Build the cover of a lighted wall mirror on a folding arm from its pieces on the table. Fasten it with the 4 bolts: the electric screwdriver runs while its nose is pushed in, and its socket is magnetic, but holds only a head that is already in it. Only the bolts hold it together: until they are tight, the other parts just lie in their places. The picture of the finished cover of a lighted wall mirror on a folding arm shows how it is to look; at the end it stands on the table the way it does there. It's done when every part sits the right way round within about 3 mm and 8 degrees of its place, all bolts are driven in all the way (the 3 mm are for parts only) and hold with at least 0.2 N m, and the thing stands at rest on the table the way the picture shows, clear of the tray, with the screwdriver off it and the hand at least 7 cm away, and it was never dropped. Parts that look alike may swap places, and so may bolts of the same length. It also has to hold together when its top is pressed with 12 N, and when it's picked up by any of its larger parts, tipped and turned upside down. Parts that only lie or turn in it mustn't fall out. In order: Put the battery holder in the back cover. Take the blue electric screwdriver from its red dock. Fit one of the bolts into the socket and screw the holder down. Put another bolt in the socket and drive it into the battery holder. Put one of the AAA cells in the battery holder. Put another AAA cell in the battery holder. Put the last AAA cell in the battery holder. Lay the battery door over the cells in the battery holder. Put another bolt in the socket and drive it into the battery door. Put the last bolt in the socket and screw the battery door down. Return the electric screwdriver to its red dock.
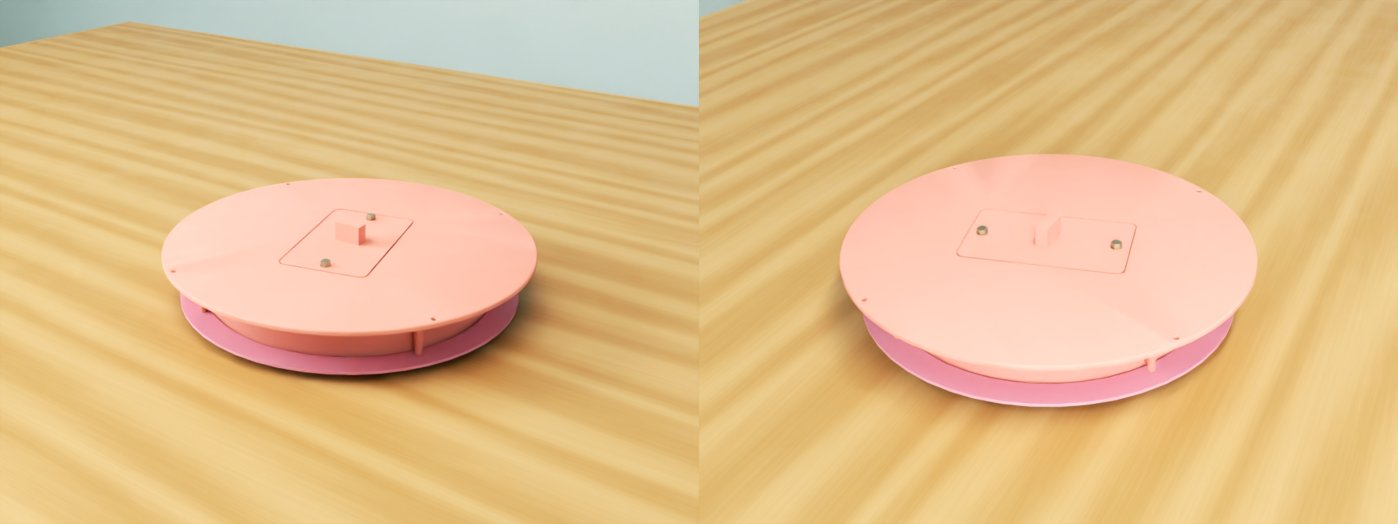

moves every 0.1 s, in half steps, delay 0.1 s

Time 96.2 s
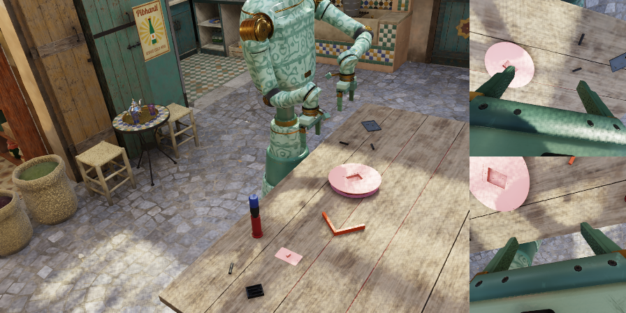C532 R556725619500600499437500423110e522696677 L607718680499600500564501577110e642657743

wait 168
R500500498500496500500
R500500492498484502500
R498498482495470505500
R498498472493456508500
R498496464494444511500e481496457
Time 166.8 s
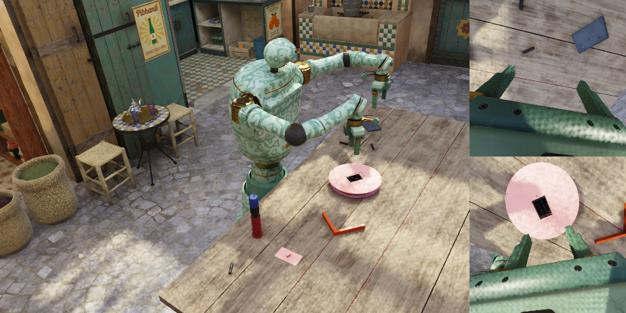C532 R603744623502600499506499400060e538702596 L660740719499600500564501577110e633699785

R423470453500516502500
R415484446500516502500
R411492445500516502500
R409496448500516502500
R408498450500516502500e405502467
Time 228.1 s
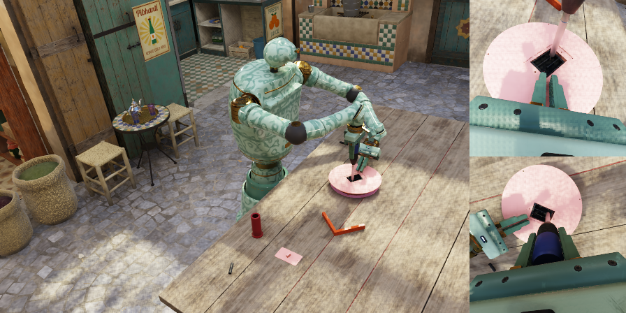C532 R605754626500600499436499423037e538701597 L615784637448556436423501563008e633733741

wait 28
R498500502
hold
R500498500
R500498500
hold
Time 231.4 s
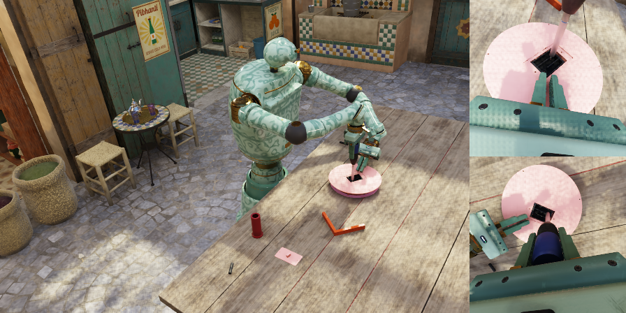C532 R605754626500600499436499423037e539701597 L615784637448556436423500563008e633733740

hold
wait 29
R500498502
R501498504
R500500502
R500502500
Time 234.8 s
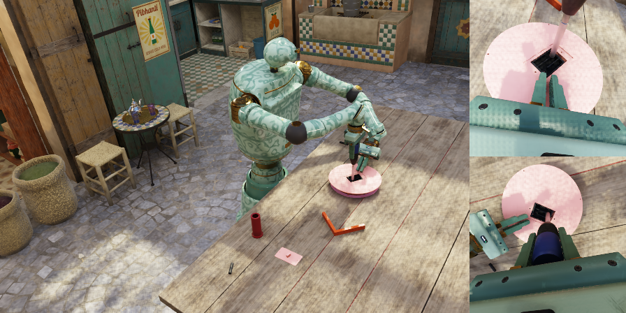C532 R605754626500600499436499423037e539701597 L615784637448556436423500563008e633733740

R500502500
R500502502
R498502502
R498502500
R500502500
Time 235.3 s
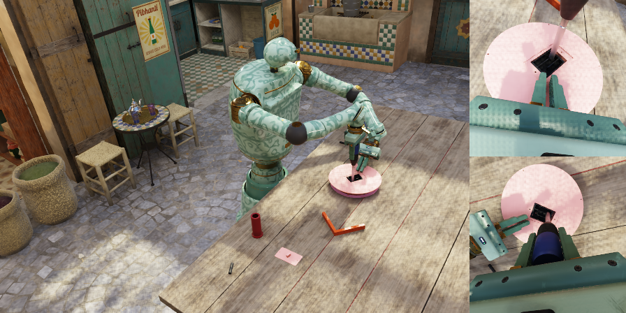C532 R605756626500600499436499423037e539702597 L615784637448556436423500563008e633733740

hold
R500496500
hold
hold
R498498502
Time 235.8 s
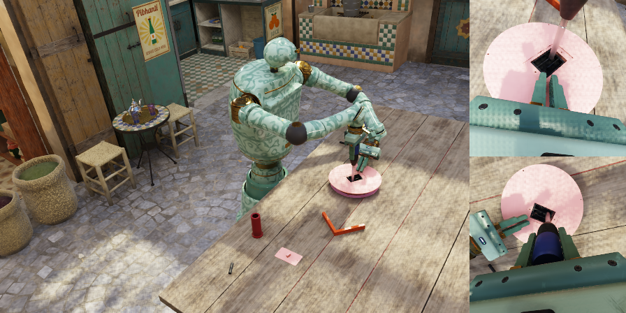C532 R605755626500600499436499423037e539702597 L615784637448556436423500563008e633733740

hold
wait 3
R500498500
R500502500
R500506500
R500510502
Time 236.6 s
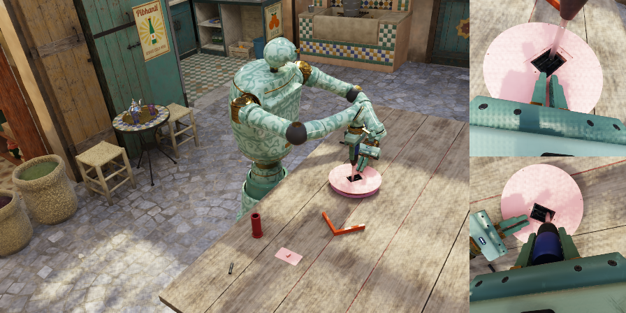C532 R605756626500600499436499423037e539702597 L615784637448556436423501563008e633733740

hold
R500508500
R500508500
R500508500
R500510500
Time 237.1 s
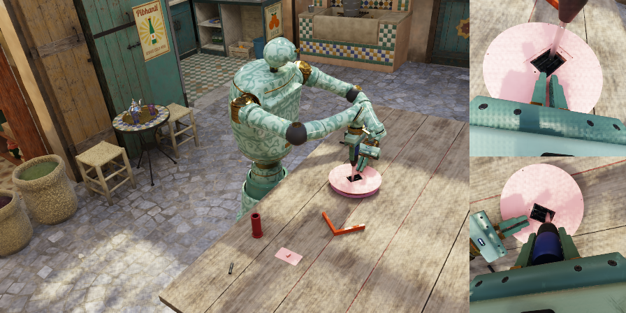C532 R605756626500600499436499423037e539702598 L615784637448556436423501563008e633733740

hold
hold
hold
R500510500
hold
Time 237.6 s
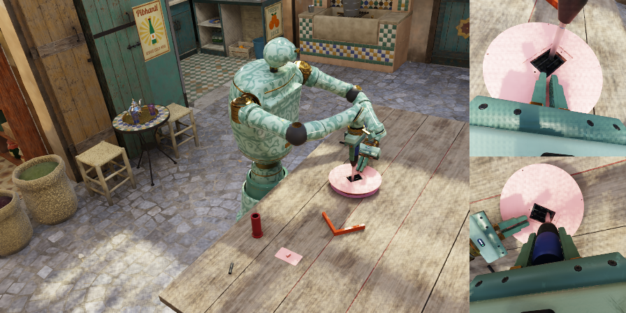C532 R605757626500600499436499423037e539703598 L615784637448556436423501563008e633733740

hold
hold
R500510502
hold
R500510500502500498500
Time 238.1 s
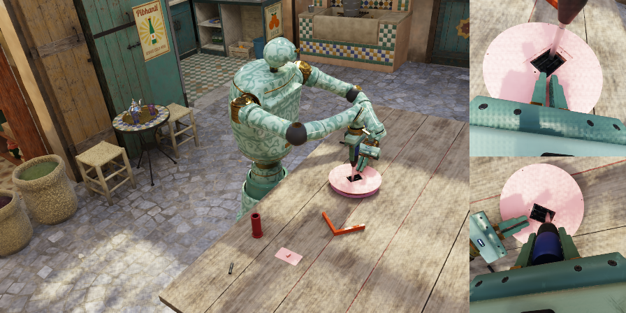C532 R605757626500600499436499423037e539703598 L615784637448556436423501563008e633733740

hold
hold
R500510502
hold
hold
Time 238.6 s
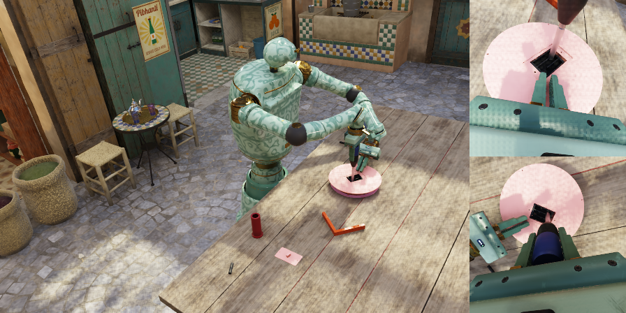C532 R605757626500600499436499423037e539703598 L615784637448556436423501563008e633733740

R500510500
hold
R500510502
R500510502
hold
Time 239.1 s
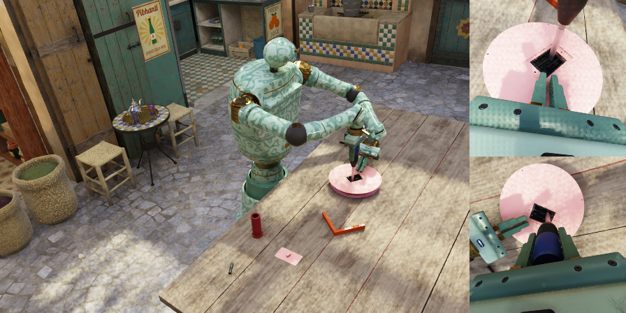C532 R605757626500600499436499423037e539703598 L615784637448556436423501563008e633733740

hold
R500510500
hold
R500510502
R500510502
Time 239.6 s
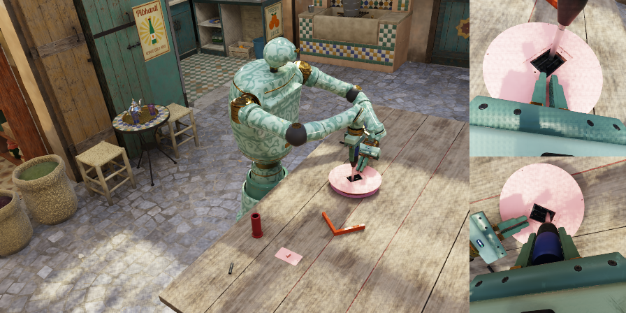C532 R605758626500600499436499423037e539703598 L615784637448556436423501563008e633733740

hold
hold
R500510500
hold
hold
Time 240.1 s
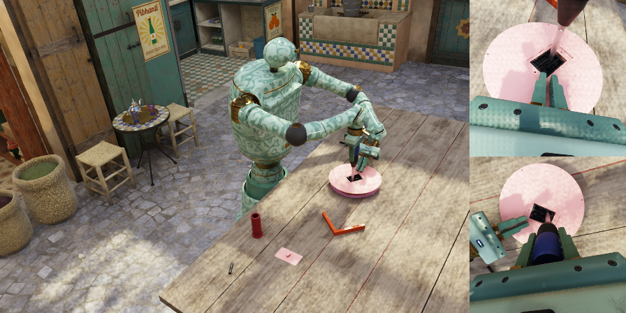C532 R605758626500600499437499422037e539703598 L615784637448556436423501563008e633733740

R500510502e502446500
hold
hold
hold
R500508502
